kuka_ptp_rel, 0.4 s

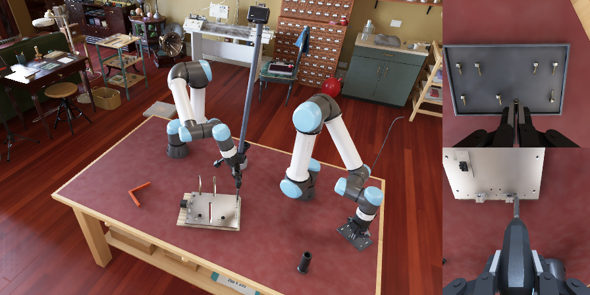R joints 43 9 102 120 72 -65, 328 118 228, -11 32 -94, -94 -34 -1, 32. L joints -74 0 140 139 90 -109, 282 722 46, 0 0 -100, 57 82 0, 2. Camera 1371 488 1252, -72 -33 -61, -42 91 2

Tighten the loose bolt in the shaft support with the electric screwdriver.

R: PTP_REL {A1 0.01, A2 0.21, A3 0.41, A4 0.62, A5 0.00, A6 0.01}
R: GRIP(22.3)
L: GRIP(0.0)
